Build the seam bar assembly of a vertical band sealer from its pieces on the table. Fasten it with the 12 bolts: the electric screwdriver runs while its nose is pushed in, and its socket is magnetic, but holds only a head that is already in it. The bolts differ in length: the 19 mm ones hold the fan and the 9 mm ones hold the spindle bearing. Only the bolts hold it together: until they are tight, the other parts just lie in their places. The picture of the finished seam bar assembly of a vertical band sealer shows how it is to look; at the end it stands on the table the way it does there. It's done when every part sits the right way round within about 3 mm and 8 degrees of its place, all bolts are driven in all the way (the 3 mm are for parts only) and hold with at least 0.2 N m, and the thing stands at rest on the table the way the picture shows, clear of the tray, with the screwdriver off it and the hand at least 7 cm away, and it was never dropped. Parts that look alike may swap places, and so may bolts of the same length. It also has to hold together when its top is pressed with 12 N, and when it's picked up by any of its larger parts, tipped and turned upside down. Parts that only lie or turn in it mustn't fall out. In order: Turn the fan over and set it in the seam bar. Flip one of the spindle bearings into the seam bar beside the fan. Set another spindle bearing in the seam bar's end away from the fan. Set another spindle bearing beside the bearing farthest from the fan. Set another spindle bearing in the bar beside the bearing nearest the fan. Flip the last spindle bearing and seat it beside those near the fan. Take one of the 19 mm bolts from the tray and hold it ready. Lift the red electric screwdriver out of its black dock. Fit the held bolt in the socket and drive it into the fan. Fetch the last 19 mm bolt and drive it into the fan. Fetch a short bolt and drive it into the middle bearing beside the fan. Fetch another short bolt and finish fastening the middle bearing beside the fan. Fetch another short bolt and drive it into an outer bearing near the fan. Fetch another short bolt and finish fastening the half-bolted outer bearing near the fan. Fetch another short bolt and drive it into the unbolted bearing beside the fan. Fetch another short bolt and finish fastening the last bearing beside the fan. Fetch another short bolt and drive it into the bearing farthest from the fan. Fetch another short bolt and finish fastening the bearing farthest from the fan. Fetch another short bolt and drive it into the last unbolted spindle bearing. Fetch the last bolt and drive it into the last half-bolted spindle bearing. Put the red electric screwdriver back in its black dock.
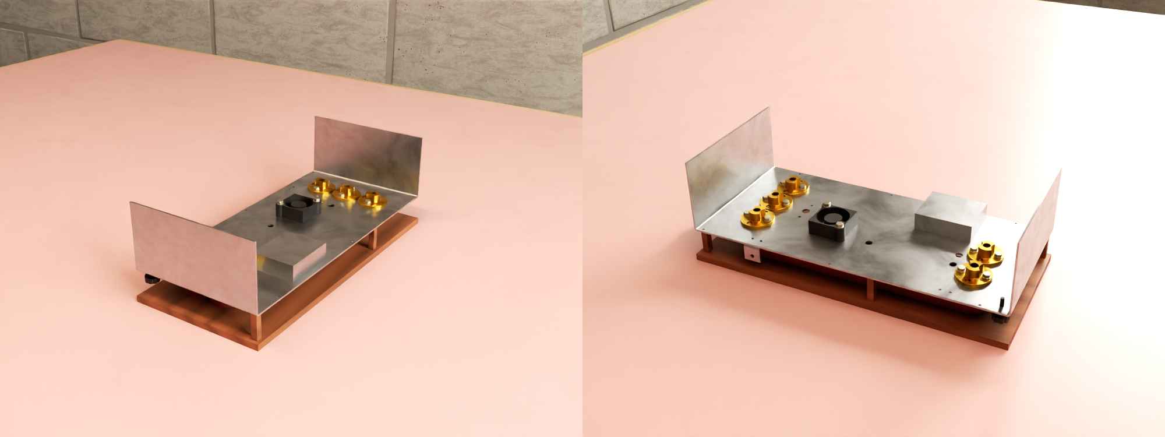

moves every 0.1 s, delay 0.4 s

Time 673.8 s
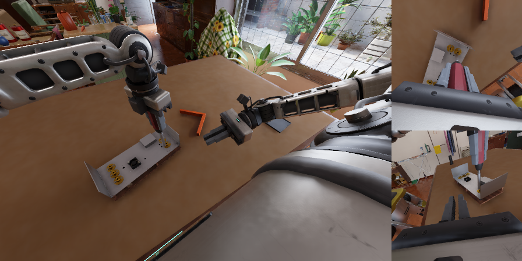C550 R508584311410523463462500592009e608527305 L471576320501600500584500445028e419523269 E467550

L500506500
hold
hold
L500506500
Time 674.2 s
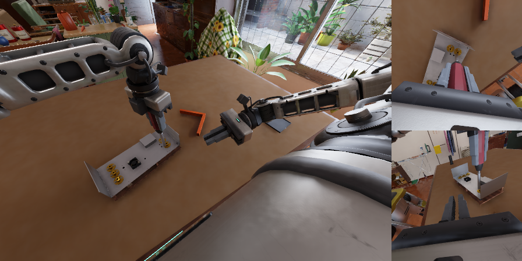C550 R508584311410523463462500592009e608527305 L471577320501600500584500445028e419523269 E467550

hold
L500505500
hold
hold
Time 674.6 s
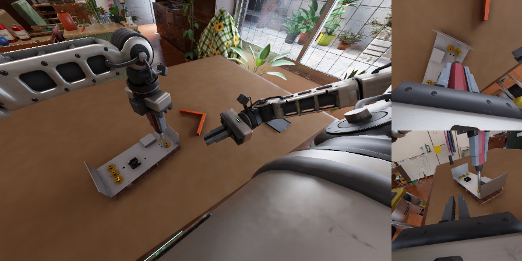C550 R508584311410523463462500592009e608527305 L471577320501600500584500445028e419523269 E467550

L500506500
hold
hold
hold
